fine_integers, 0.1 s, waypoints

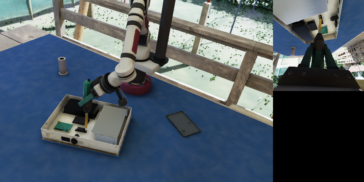R 416 23 162, 11 -64 -76, 99 3 12, 34. Camera 969 546 768, -71 -39 -58, -54 84 9
41557,2320,16161,17883,17607,-5233,3384

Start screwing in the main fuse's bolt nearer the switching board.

41026,2269,16135,18048,17405,-4875,0
